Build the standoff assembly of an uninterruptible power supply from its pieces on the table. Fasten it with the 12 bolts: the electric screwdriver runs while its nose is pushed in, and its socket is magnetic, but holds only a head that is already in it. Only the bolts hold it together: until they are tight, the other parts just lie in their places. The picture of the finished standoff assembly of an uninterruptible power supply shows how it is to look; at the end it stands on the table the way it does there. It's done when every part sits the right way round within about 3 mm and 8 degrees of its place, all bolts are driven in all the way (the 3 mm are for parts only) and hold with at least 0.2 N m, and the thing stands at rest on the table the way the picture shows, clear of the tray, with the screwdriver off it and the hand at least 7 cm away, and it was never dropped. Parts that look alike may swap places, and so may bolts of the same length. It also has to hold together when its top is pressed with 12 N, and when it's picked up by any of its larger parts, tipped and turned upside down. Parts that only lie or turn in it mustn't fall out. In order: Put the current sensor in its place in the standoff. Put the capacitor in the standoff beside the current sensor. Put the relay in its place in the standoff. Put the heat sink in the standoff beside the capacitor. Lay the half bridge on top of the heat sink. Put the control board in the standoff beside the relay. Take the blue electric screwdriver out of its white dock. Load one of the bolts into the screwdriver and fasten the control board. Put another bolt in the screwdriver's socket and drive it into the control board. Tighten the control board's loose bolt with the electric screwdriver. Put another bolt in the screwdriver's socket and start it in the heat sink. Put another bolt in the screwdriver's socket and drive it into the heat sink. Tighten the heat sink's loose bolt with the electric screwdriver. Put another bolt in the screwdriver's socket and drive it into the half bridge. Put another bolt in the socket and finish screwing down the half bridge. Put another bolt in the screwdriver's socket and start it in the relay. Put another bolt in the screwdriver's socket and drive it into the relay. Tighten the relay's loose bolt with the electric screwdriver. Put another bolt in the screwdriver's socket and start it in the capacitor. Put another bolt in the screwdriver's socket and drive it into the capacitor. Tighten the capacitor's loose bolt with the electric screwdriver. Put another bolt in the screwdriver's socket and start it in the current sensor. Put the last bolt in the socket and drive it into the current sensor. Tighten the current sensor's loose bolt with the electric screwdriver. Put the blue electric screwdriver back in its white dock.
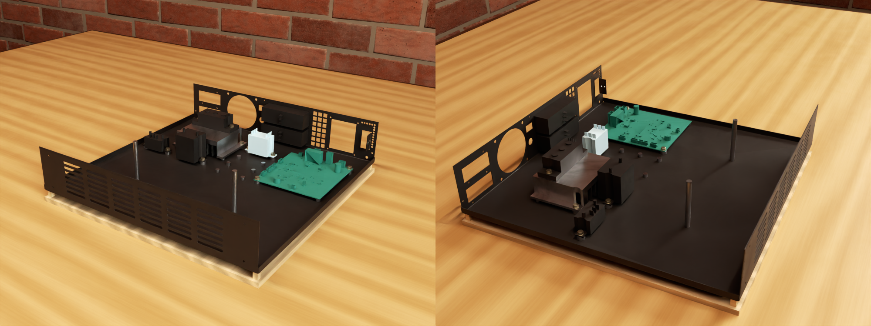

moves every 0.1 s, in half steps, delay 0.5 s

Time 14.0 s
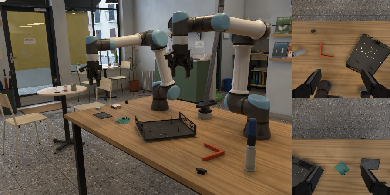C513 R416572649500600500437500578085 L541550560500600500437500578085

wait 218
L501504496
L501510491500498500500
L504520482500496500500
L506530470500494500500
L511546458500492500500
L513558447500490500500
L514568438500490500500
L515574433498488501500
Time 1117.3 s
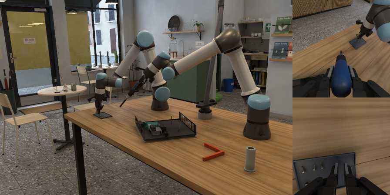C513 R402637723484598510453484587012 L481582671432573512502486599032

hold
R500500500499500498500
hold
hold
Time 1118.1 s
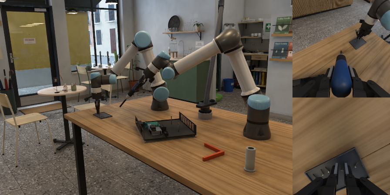C513 R403638721501600500486500599012 L481582671432573512502486599032

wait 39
R500500500500502500497
R501502502500510500500
R499506504500518500500
R499506504500514500500
R501506502
R500508500
R500508500
R500506500
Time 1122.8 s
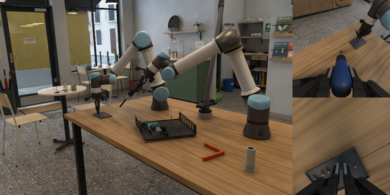C513 R403638722501600500489500599008 L481582671432573512502486599032

R500506500
hold
R500502500500500500495
hold
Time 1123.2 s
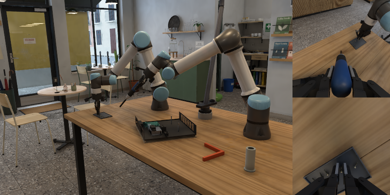C513 R403640722501600500496500600008 L481582671432573512502486599032

hold
hold
hold
hold
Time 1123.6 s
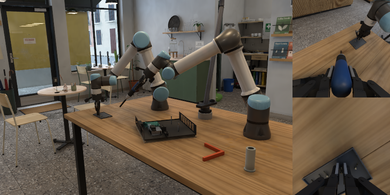C513 R403640722500600500495500600008 L481582671432573512502486599032

hold
R500498500
R502494499
R505484496499502498500
R511476490499502496500
R521470476499504490500
R535466462496506482500
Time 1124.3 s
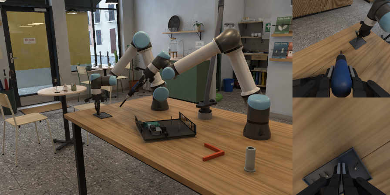C513 R403640722501600500496500600002 L481582671432573512502486599032

R551466446495508474500
R562470434496510470500
R565472426496510465500
R569474425496510463500
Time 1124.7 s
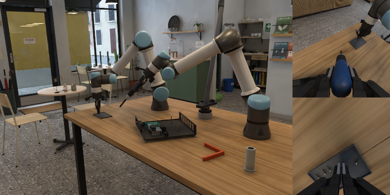C513 R404636720503600499497501600002 L481582671432573512502486599032

R572474426496510463500
R571472424496510463500
R570472427498510463500
R565474431498510465500
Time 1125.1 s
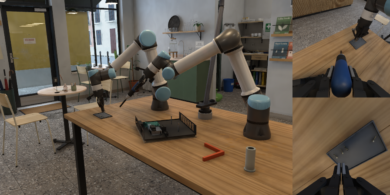C513 R416629708521598496504503600002 L481582671432573511502486599032

R557480438498508469500
R544484451497506473500
R531488468498506482500
R517492481499504490500
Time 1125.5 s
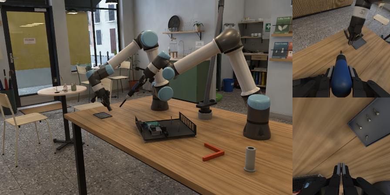C513 R432623691545589492512503599002 L481582671432573511502486599032

R507498491500502494500
R501498497
hold
hold
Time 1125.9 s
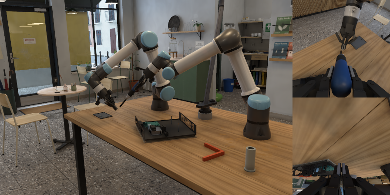C513 R443619679562578488518501598002 L481582671432573512502486599032

hold
hold
hold
hold
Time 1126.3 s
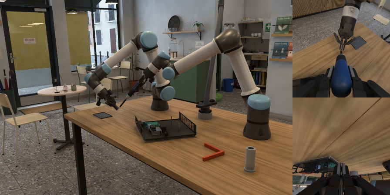C513 R445618678565575487519500598002 L481582671432573512502486599032

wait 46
L498500501
L494502502
L492506503
L494506502
L496502499
hold
L499500498
hold
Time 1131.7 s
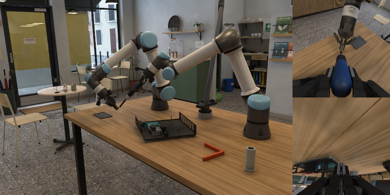C513 R445618678565575487519500598002 L480582671432573512502486599032

L501500502
hold
L499498503
L496498501
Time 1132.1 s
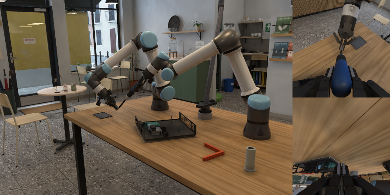C513 R445618678564575487519500598002 L479583671433573512502486599032

L497498499
R502500499 L499500498
L499502498
hold
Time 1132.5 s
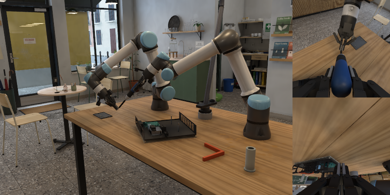C513 R445618678564575487519500598002 L479584671432573512502486599032

hold
L498500501
hold
hold
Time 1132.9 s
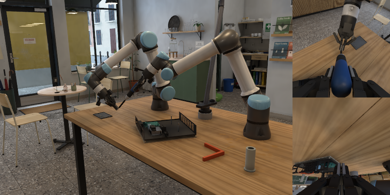C513 R445618678564575487520500598002 L479583671433573512502486599032

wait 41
L498502501
L496506501
L494506500
L494506500
L494506500
L494508502
hold
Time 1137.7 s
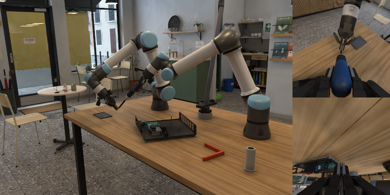C513 R445618678564576487519500598002 L479584671433573512502486599032

L496504501
L497502499
L500500500
L502500499
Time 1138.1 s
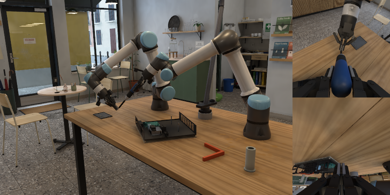C513 R444619678564576487520500598002 L478584672433573512502486599032

L500500500
hold
hold
hold
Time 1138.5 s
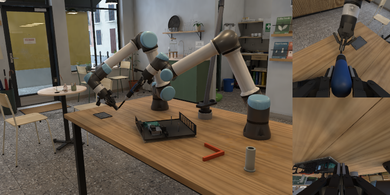C513 R445619678564576487519500598002 L478584672433573512502486599032

hold
hold
hold
hold
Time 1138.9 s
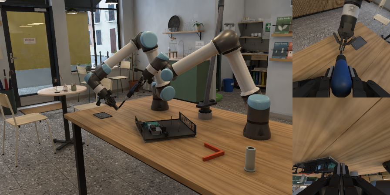C513 R445618678564576487519500598002 L478584672432573512502486599032

hold
hold
hold
hold
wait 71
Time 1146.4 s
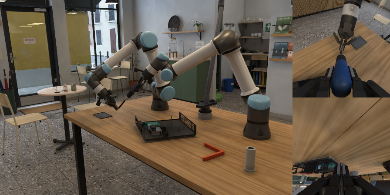C513 R445618677564575487519500598002 L478584672432573512502486599032

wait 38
L500500500
R502500499500500500514 L500498500
R502500499500500500506
R500500500
hold
R498498501 L502496499
R496496501 L504494499
R491494505 L509488497
R484490510501498504500 L514482493499500498500
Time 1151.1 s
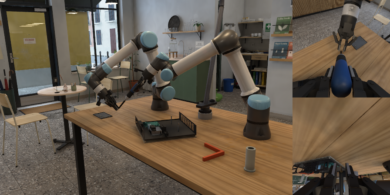C513 R445618677564576487519500598016 L478584671433573512502486599032

R476492521503496509500 L521472480498500494500
R468496537507492513500 L528466465498500488500
R459504553509490518500 L533464448498500482500
R452512568513488525500 L534464433496500476500
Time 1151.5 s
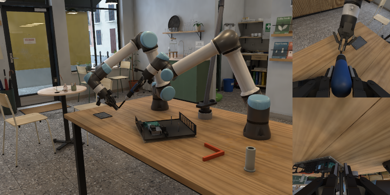C513 R445618678564575487519500598012 L479584671432573512502486599032

R447518578517484530500 L535470420494500472500
R448520582518482532500 L537478411493500468500
R447522584518482532500 L537488406493500467500
R446524582519482531500 L538498408492500465500
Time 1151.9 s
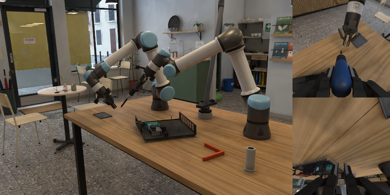C513 R439617682560579491516499599012 L483579667436576511501487599032

R444524583521482531500 L538508408492500465500
R444522583523480530500 L537516411493500467500
R446520581523480528504 L534526420494500470500
R448522580523482528500 L529532432495500474500
